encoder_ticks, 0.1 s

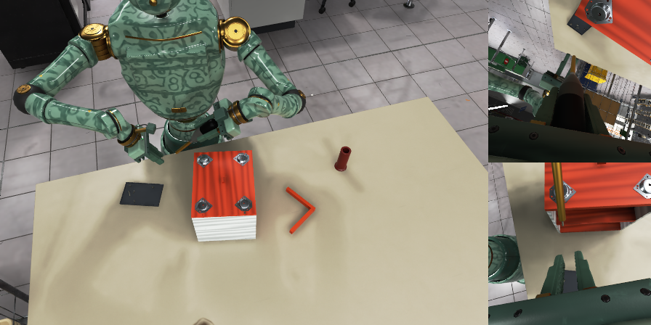R joints 99 36 -89 107 -100 74 -51, 467 -38 235, 0 49 -87, 99 13 8, 18. L joints 56 39 -23 113 132 -96 12, 465 110 350, 6 -88 -48, 97 17 -19, 36. Torso joints 295. Base. Camera 1204 206 1219, -58 3 -82, 7 100 -2
3174,2461,1031,3269,906,2892,1468,18,2689,2493,1786,3332,3549,953,2187,36,295,0,0,2048

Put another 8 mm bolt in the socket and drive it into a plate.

3188,2466,971,3248,885,2914,1231,15,2801,2489,1721,3253,3570,888,2214,26,295,0,0,2048
